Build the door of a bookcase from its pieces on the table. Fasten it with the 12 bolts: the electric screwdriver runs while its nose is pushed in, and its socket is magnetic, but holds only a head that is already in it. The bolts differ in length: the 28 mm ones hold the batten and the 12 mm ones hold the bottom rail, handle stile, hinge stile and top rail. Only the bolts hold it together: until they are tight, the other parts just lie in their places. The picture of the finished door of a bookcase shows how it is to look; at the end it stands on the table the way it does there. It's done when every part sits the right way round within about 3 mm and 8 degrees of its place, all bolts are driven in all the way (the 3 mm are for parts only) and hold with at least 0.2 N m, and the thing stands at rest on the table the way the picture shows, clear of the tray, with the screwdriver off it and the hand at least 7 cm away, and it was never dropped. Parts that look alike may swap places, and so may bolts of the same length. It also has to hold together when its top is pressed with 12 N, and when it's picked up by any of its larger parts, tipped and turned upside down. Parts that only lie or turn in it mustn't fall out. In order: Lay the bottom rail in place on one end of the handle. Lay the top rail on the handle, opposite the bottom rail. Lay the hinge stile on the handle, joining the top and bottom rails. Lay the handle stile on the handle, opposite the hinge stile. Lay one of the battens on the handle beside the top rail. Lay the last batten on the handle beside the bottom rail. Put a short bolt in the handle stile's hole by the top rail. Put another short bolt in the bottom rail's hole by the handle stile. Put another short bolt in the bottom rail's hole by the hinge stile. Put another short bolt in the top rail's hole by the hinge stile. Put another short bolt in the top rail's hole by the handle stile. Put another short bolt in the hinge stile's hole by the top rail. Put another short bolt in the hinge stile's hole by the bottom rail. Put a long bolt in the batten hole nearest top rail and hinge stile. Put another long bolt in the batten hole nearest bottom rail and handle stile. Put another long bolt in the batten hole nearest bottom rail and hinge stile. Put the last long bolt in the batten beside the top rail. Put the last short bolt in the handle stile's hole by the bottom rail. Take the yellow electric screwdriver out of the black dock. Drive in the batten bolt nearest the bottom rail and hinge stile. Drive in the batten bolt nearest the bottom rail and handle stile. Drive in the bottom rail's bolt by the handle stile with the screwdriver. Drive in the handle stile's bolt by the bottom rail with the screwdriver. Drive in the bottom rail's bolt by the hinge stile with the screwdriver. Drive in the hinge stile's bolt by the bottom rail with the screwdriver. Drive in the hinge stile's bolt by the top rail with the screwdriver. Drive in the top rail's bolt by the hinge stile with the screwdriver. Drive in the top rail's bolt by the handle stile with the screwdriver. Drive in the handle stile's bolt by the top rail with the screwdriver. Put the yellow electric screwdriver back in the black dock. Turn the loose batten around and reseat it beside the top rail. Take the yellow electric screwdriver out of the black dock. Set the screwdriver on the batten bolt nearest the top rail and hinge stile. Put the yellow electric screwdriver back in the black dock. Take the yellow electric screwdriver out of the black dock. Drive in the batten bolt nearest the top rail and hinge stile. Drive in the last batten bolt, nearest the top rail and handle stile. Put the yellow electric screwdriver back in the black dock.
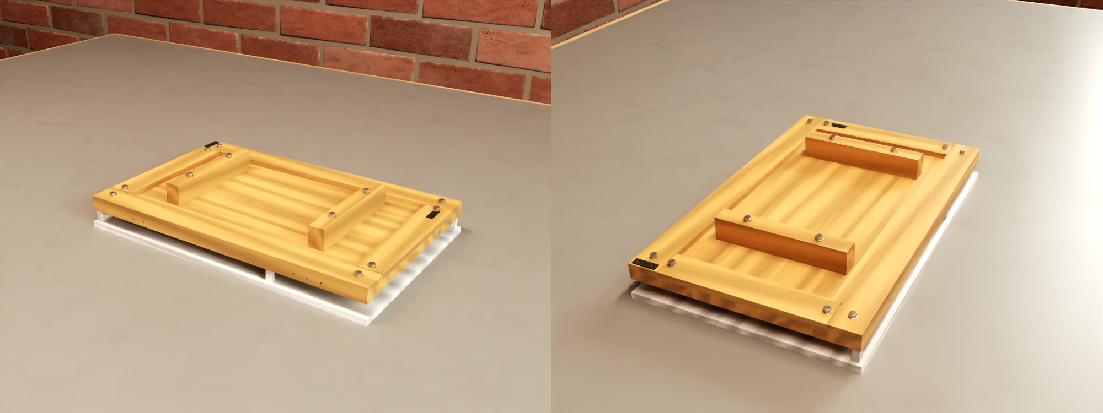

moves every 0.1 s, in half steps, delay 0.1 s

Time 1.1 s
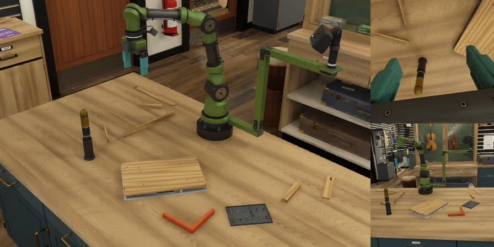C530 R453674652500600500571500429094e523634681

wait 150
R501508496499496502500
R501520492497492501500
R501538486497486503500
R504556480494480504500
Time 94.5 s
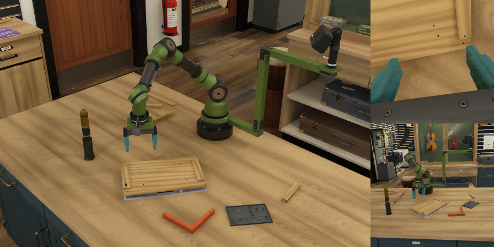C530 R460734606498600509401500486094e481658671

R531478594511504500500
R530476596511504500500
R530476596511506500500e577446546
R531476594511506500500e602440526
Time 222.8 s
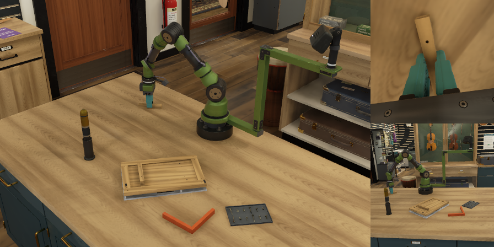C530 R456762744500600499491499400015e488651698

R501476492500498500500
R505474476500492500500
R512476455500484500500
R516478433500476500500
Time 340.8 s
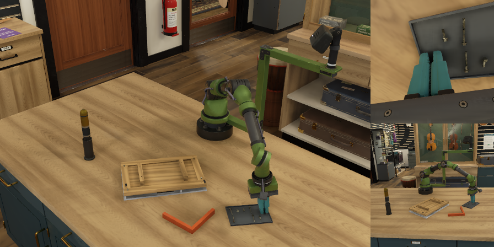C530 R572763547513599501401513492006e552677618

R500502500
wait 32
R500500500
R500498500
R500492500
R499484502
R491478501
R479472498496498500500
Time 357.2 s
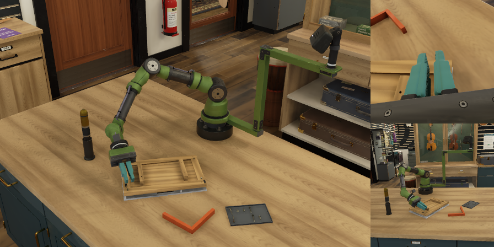C530 R453748569533544417407501464012e465681675

R584504480526504510500
R593506477528504511500
R595506478530504512500
R594506480530504510500
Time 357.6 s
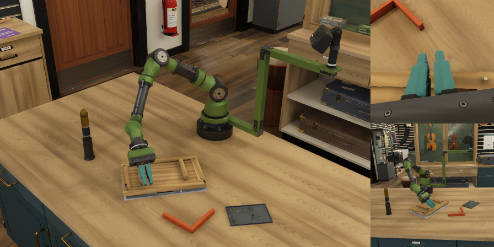C530 R472748564526562426406500466012e474668668

R594506480530504510500
R595504478530504510500
R597502478530504510500
R597502478530504510500
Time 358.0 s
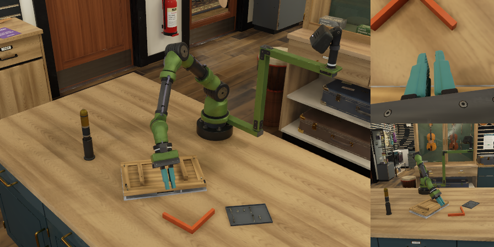C530 R492750560519579442405500469012e494655652

R594500480530504510500
R594500480530504510500
R596502480531504508500
R598504481531504508500
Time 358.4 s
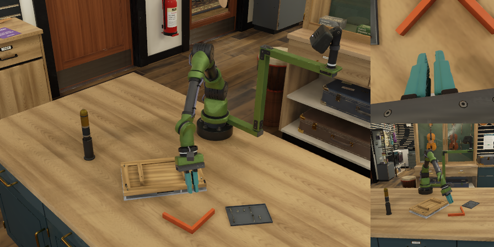C530 R512750555511591460404500472012e519651640

R598504481531504508500
R597502478530504510500
R594504480529504509500
R589506482527504507500
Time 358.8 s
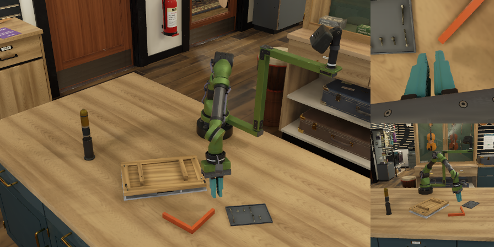C530 R533750551504598482403499475012e537656631

R576510483524504505500
R560514485520504504500
R539520490512502503500
R520522493506500500500
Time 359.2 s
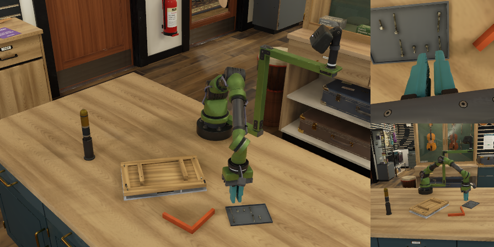C530 R548752547500600499402500478012e547668622

R506514496
hold
hold
R500500500
hold
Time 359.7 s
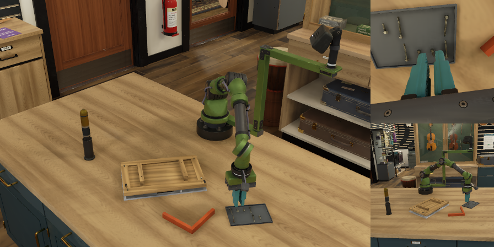C530 R549755547500600500403500478012e548672620

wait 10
R501504498
R501510496
R500518494500502500500
R502528490500504500500
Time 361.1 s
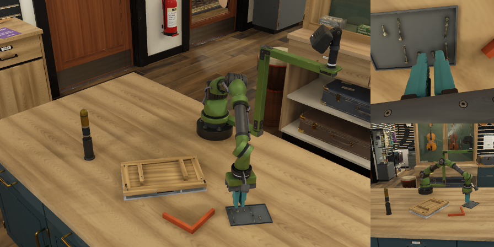C530 R549756546500600500403500478012e548673620

R501532492
R500526494
R501520498
R501514498
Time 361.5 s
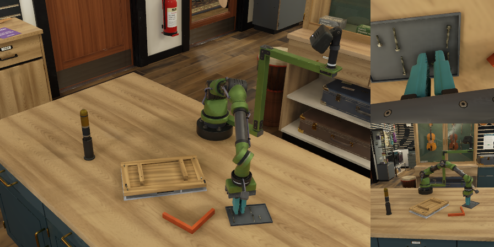C530 R549762545500600501402500479012e549677617

R500508500
R500504500
hold
hold
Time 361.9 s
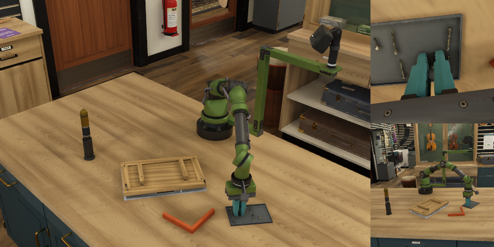C530 R549764545500600500402500479012e549678617

R500500500500502500488
hold
hold
hold
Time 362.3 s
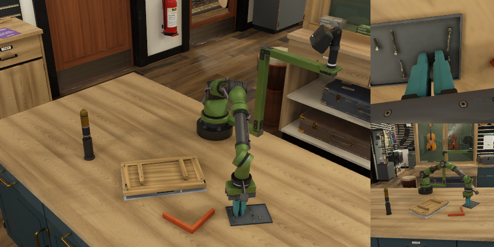C530 R549764544500600500402500480007e549678617

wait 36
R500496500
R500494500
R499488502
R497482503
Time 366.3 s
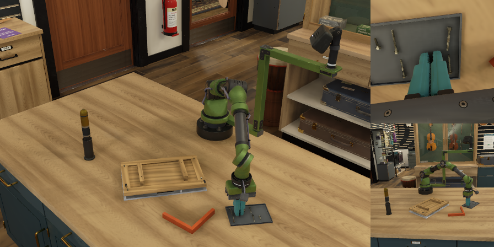C530 R549763545500600500402500480006e549678617

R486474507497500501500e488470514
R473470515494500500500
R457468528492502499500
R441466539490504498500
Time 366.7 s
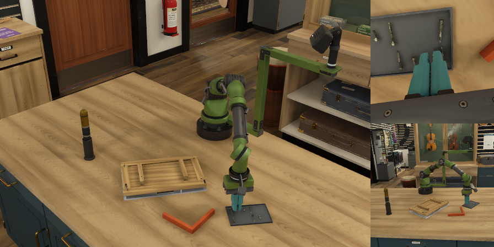C530 R546758546500600498402499480006e546672620

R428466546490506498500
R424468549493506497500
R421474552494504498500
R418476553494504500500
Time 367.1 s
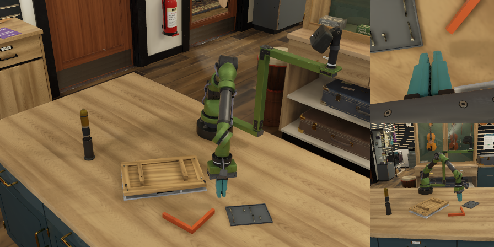C530 R532751556501600490401500484007e540658630

R416480553494506500500
R416484553496506500500
R416488555496504499500
R415490556496504499500
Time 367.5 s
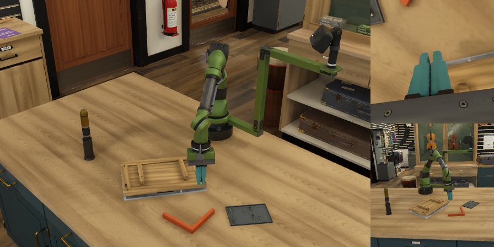C530 R514747567501599486401500488006e532649639

R416490555494506500500
R416492553491506501500
R417492551487506499500
R417494551484506498500
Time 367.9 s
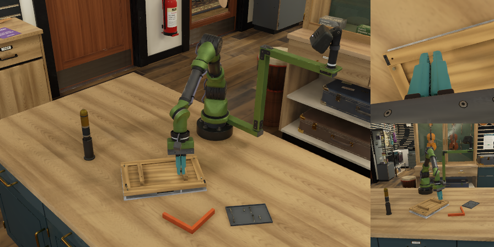C530 R496745579501598480400500491006e525644647

R417496551479506498500
R417498551475504499500
R419502547470504499500
R422506544468506500500
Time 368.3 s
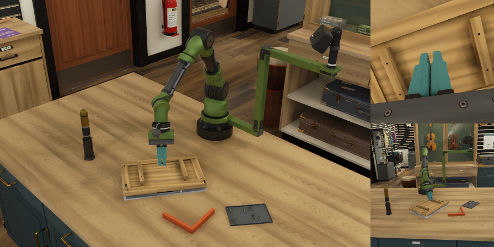C530 R478744590502594465400500495006e517642656

R427508542466504499500
R431510539464504499500
R436508535463504500500
R441506530465504501500
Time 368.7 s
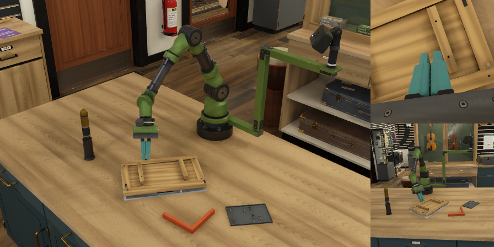C530 R462746599501582443400501499006e504643666

R451506526470502501500e441524541
R460504520474502500500
R476502512484502502500
hold
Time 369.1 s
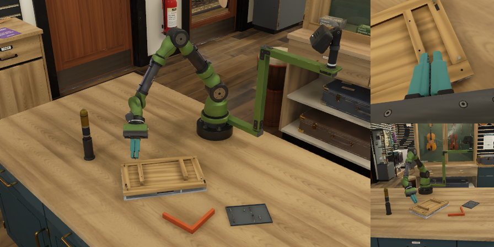C530 R451747605499567426400501501006e492647674

R500500500
hold
hold
hold
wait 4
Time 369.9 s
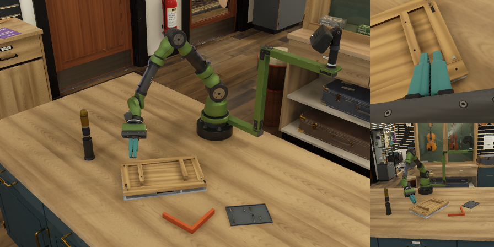C530 R450747606499565424400500502006e491648675

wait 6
R494502500
R483504500
R472508500
R461512500
R465518501
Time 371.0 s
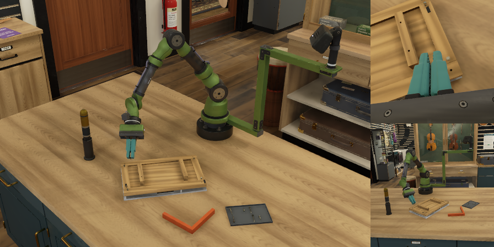C530 R447748606499565424400500502006e489650675

R478522502
R487520499
R494514498
R498506499
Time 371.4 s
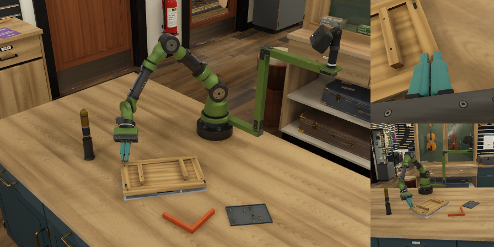C530 R442752606499565424400500502006e484654674

hold
hold
hold
hold
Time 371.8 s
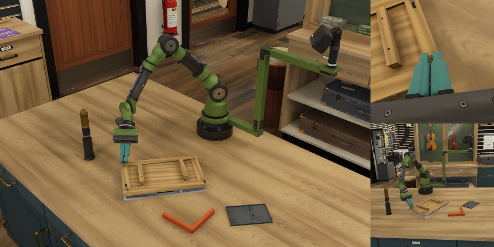C530 R441752606499565424400500502006e484654674

hold
hold
hold
R501502498
